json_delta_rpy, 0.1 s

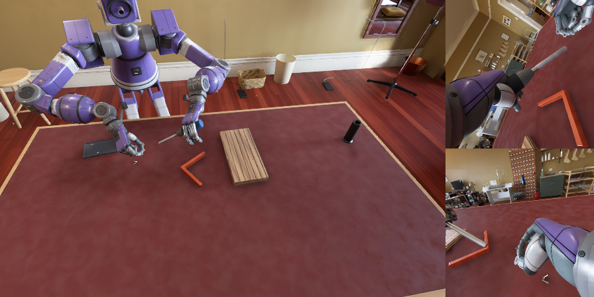R 579 -75 82, 26 63 -73, 94 -35 3, 0, tips 18 42 106, 19 54 107, 7 45 63, -10 43 56. L 665 132 152, 52 9 -85, -60 75 -29, 0, tips 19 -67 114, 22 -74 125, 5 -42 121, -13 -61 121. Base. Camera 1291 -41 789, -62 28 -73, 40 92 2

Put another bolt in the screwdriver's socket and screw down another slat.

{"left": {"position": {"x": 0.0, "y": -13.0, "z": -2.6}}}
